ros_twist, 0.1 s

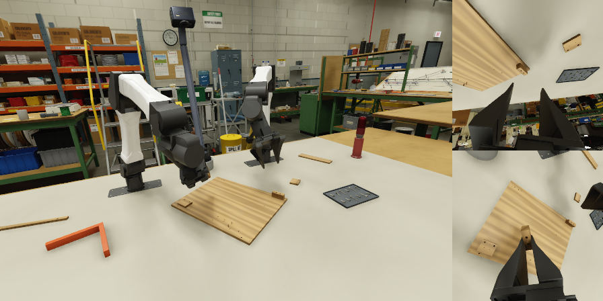R 297 -69 884, -24 53 -81, 34 83 44, 13. L 323 160 874, 51 11 -85, 16 96 22, 52. Camera 891 -222 1161, -88 34 -33, 38 93 -5

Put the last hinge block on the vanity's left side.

right_twist: {linear: {x: 0.000, y: 0.000, z: 0.000}, angular: {x: 0.00, y: 0.00, z: 0.00}}
right_gripper: {position: 0.003}
left_twist: {linear: {x: -0.012, y: 0.061, z: -0.038}, angular: {x: -0.45, y: 0.15, z: 0.95}}
left_gripper: {position: 0.052}
